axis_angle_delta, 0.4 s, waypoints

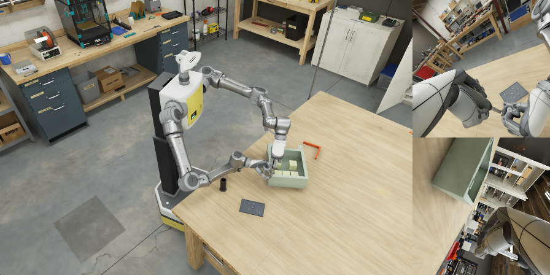R 700 -165 190, 84 -47 -26, 50 87 4, 0, tips 19 45 122, 20 56 123, 7 48 69, -11 46 61. L 701 -166 322, 3 6 -100, -17 98 6, 22, tips 15 -31 133, 26 -69 134, 7 -69 134, -11 -46 61. Base. Camera 844 -1337 1554, -32 66 -68, 91 42 -1

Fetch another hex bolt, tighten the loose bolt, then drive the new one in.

right position: 0.0 -0.1 0.5; rotation: -0.47 -0.71 -0.52 0.1; thumb: 0.1 0.3 -0.1; index: 0.0 -0.4 -0.2; middle: 0.0 0.0 0.0; ring: 0.0 -0.1 0.1
left position: 0.0 0.0 0.1; rotation: 0.77 0.48 -0.41 0.1; gripper: 0.7; thumb: -0.7 -3.5 -1.5; index: -0.3 1.5 -0.5; middle: 0.0 1.4 -0.7; ring: 0.0 0.1 0.0
base: 0.0 0.0 0.0
